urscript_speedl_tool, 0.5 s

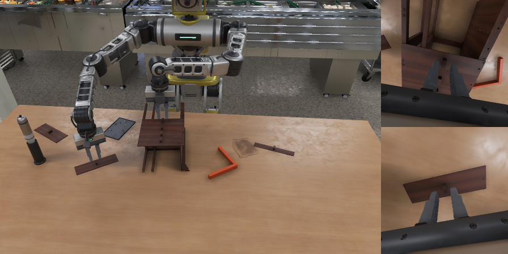R -404 844 908, 0 100 1, -89 0 -46, 24. L -122 697 990, 1 100 -2, 100 -1 1, 21. Base. Camera 888, -1 61 79, 100 1 0

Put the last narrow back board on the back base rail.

speedl(in_tool([0.000, 0.000, 0.000, 0.00, 0.00, 0.00]), a=5) # right
rq_move(200) # right
speedl(in_tool([-0.004, 0.147, -0.028, 0.01, 0.00, 0.12]), a=5) # left
rq_move(201) # left
set_base([0.000, 0.000, 0.000])
